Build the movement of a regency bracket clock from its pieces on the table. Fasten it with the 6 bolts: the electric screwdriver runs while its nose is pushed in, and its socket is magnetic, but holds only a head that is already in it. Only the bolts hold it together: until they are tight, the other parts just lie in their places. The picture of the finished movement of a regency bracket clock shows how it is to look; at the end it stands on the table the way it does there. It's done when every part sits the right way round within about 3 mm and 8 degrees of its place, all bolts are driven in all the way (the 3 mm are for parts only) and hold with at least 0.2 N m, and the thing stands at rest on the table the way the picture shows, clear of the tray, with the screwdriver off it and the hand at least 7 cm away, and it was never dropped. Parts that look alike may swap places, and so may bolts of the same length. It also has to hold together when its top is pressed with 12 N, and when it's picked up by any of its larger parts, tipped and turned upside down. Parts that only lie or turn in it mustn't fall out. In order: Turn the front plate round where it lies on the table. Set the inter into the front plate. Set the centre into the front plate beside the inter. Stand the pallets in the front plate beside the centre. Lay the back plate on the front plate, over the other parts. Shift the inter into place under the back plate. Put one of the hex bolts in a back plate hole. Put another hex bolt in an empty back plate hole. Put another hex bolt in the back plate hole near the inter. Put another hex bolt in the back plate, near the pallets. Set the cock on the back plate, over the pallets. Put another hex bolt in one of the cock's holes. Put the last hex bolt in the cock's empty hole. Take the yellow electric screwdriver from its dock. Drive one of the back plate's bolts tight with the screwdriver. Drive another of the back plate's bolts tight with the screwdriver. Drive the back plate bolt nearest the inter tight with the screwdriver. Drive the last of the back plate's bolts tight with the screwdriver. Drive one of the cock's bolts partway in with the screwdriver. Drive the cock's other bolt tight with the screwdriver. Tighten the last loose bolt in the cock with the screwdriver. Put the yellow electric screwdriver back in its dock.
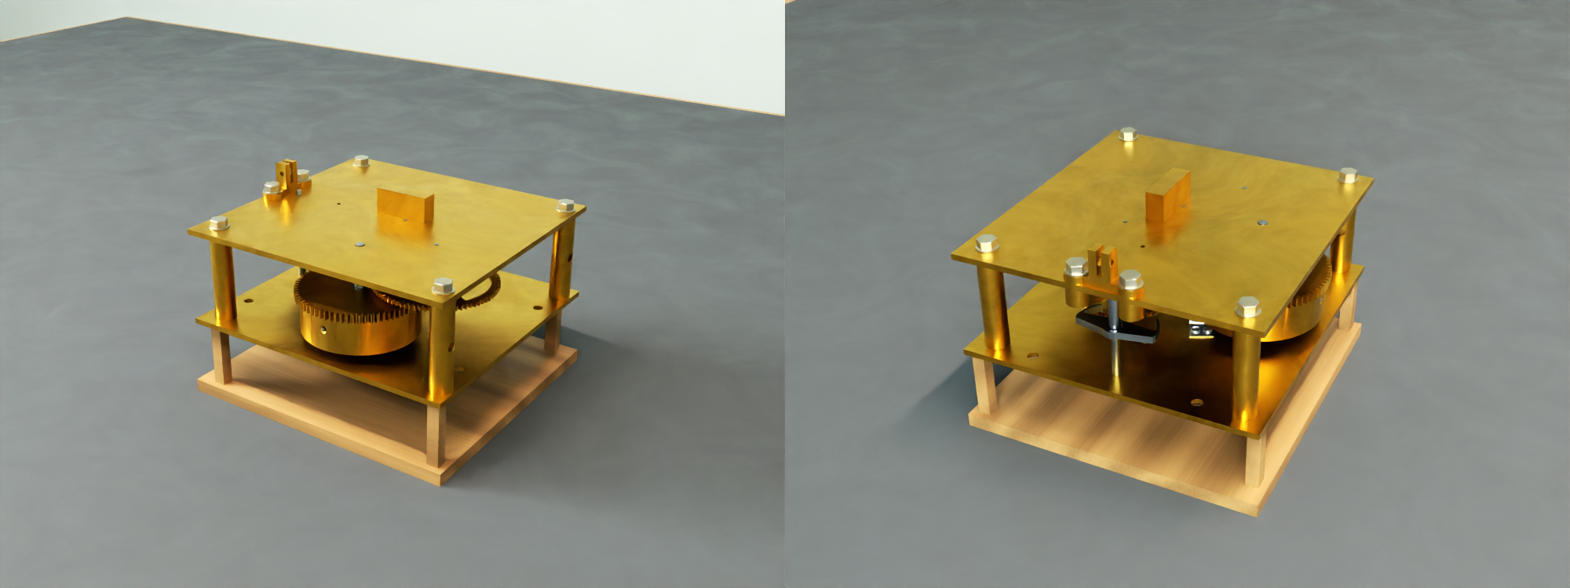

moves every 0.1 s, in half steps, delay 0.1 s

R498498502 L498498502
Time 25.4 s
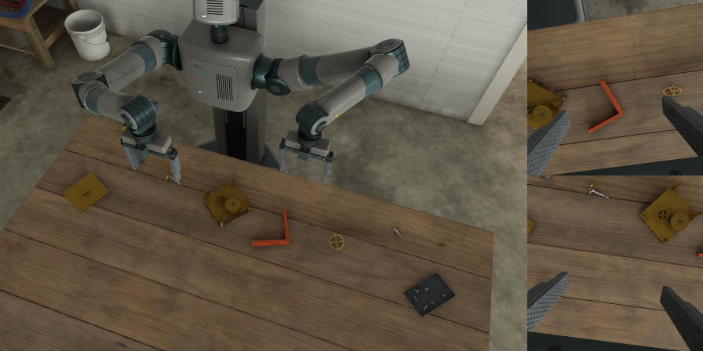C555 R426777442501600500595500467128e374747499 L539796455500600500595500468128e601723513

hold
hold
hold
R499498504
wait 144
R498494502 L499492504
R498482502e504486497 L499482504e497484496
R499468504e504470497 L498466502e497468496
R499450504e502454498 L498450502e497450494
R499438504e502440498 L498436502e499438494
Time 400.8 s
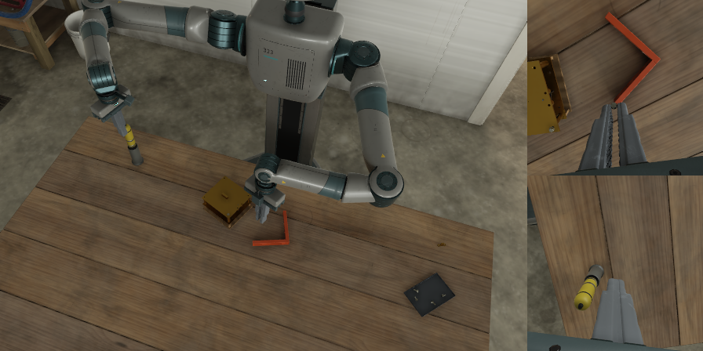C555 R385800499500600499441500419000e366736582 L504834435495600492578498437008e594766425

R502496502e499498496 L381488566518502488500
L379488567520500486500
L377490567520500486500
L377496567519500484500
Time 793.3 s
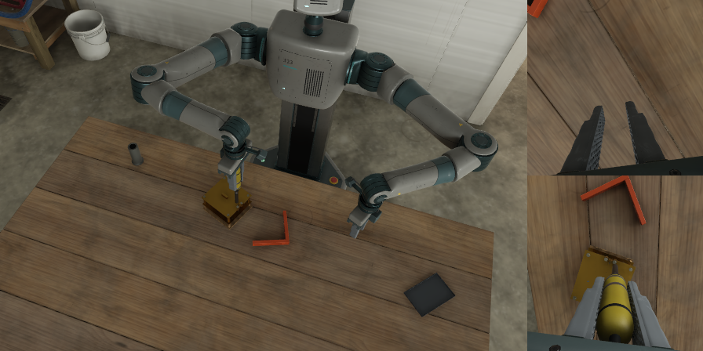C555 R485807452499600500452500413031e418743503 L587832422500600500568500574030e665758454

R502536502
R503522504
R503512504
R503506504
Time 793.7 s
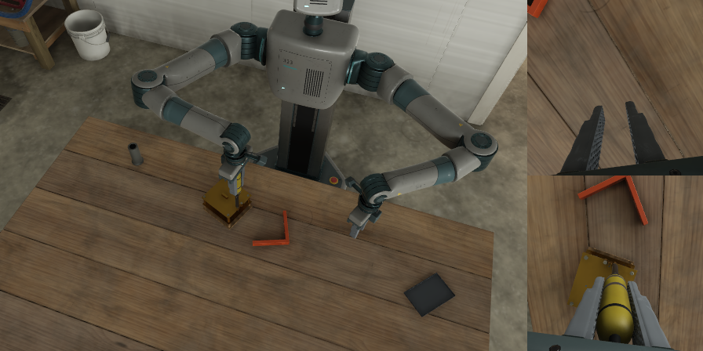C555 R485813452499600500452500413031e418747502 L587832422500600500568500574030e665758454

hold
R501502504
R499502504
hold
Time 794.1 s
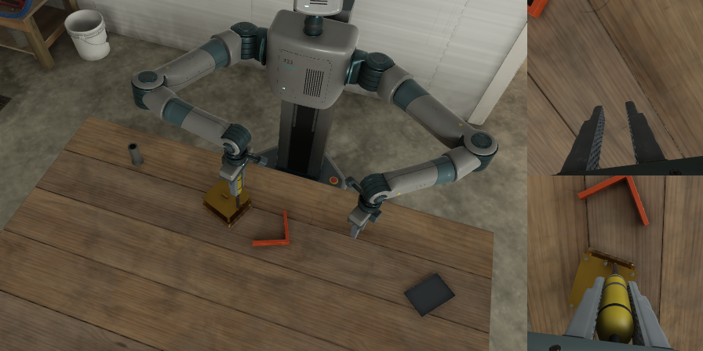C555 R485814452499600500452500412031e418748502 L587832422500600500568500574030e665758454

R499502504
hold
hold
hold
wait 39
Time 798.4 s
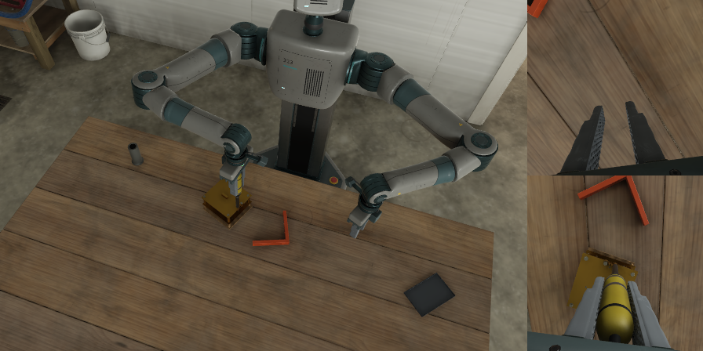C555 R485814452499600500452499412031e418748502 L587832422500600500568500574030e665758454

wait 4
R498504502
R496504503
R496506503
R496508503
R498508502
R498508502
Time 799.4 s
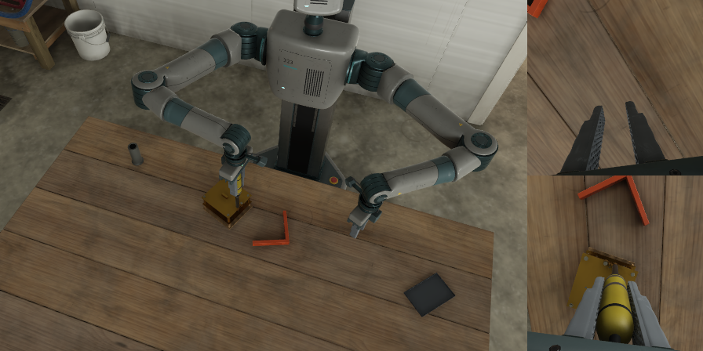C555 R485815452499600500452500412031e418748502 L587832422500600500568500574030e665758454

R500508500
hold
hold
hold
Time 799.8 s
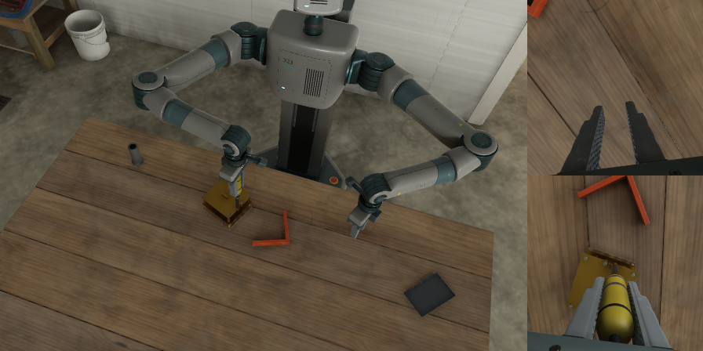C555 R485815452499600501452500413031e418749502 L587832422500600500568500574030e665758454

hold
hold
hold
hold
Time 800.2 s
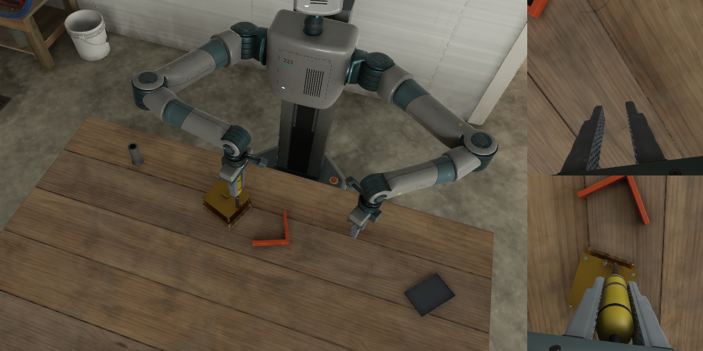C555 R485815452498600501452500412031e418749501 L587832422500600500568500574030e665758454

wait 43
R498502502
hold
R498500502498500498500
hold
R498498502
hold
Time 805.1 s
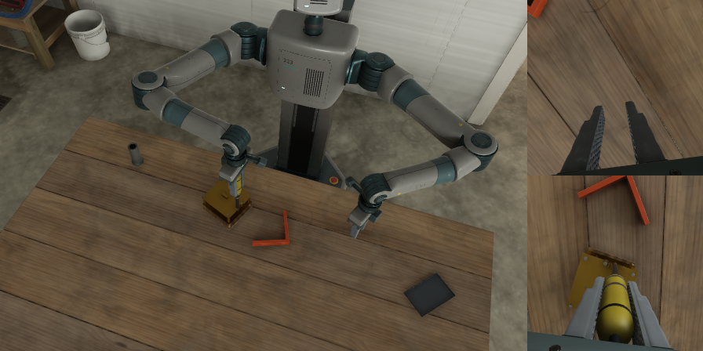C555 R485815452499600501452500413031e418749502 L587832422500600500568500574030e665758454

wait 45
R500502500
R500504502
R498508502
R498510502
R498510502
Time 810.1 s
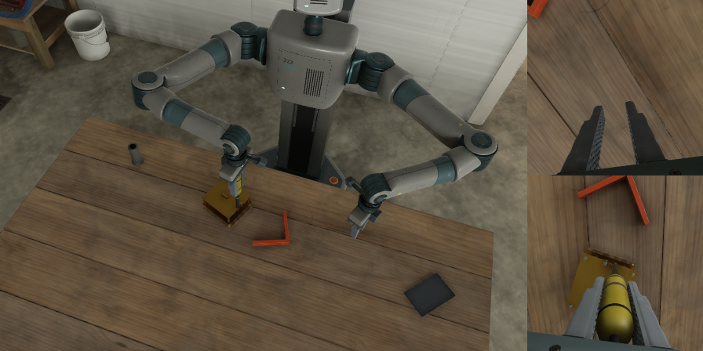C555 R485815452499600500452500412031e418749502 L587832422500600500568500574030e665758454

hold
R500508502
hold
hold
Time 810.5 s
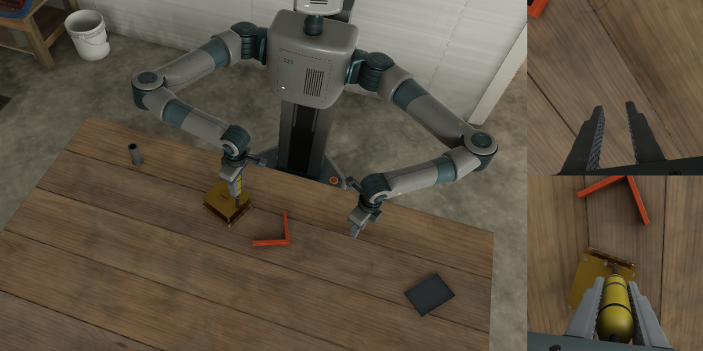C555 R485816452499600500452500413031e417749502 L587832422500600500568500574030e665758454

hold
hold
hold
hold
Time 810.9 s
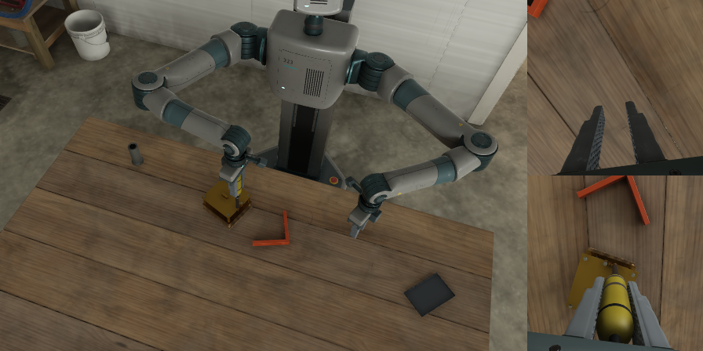C555 R485816452499600500452500412031e418749502 L587832422500600500568500574030e665758454

hold
hold
hold
hold
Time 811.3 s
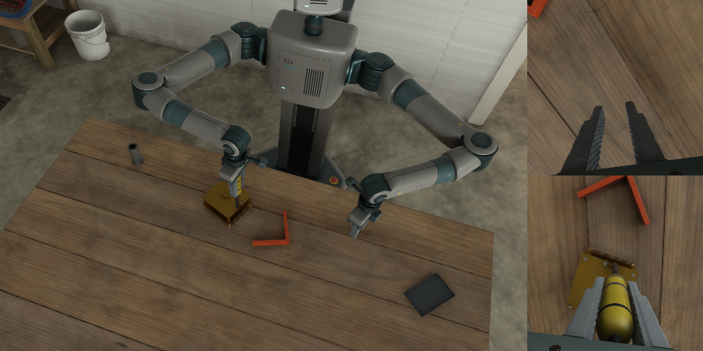C555 R485816452499600500452500412031e418749502 L587832422500600500568500574030e665758454

hold
hold
hold
hold
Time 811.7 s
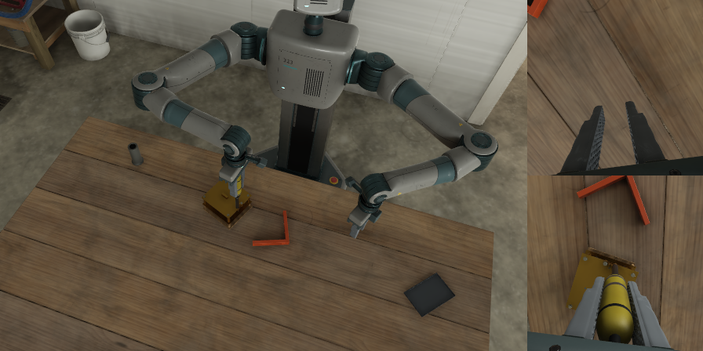C555 R485816452499600500452500412031e418749502 L587832422500600500568500574030e665758454

hold
hold
hold
hold
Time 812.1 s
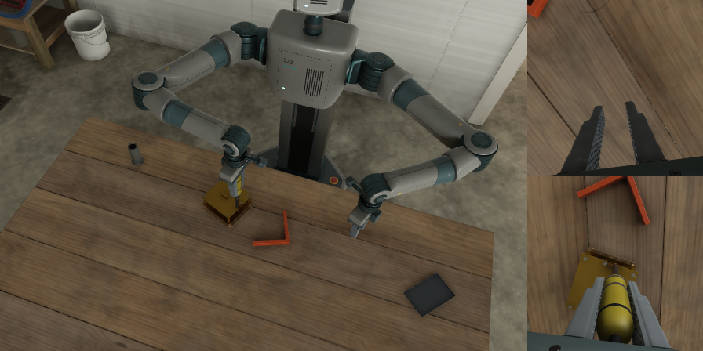C555 R485816452499600500452500412031e418749502 L587832422500600500568500574030e665758454

hold
hold
R498506502
R498508502
R498510502
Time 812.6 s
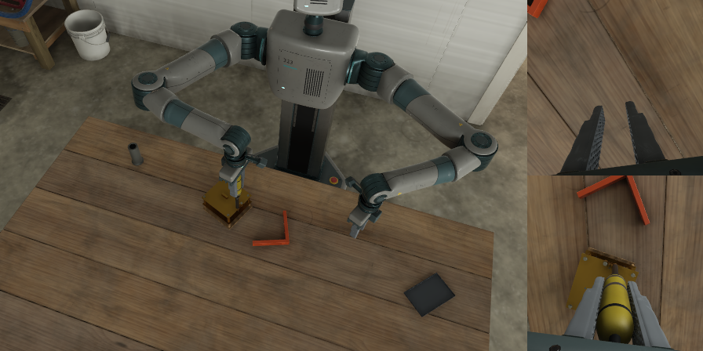C555 R485816452499600500452500412031e418749502 L587832422500600500568500574030e665758454

R498510502e500502498
R498510500
hold
R500510500
